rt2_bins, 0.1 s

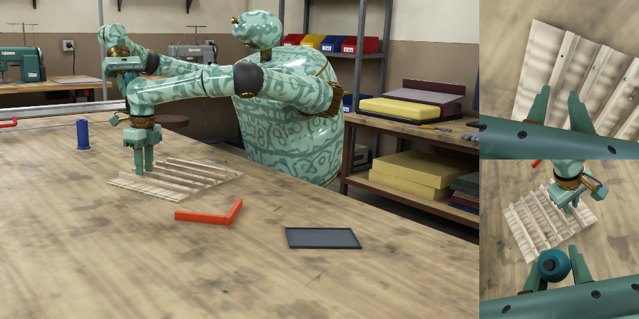R 592 -135 227, 0 60 -80, 100 0 0, 29. L 643 53 43, 0 0 -100, -90 -44 0, 29. Base. Camera 1205 1282 439, -57 -78 -26, -81 58 2

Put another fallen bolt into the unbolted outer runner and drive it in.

0 128 128 128 128 128 128 252 121 123 130 128 128 153 177 128 128 128
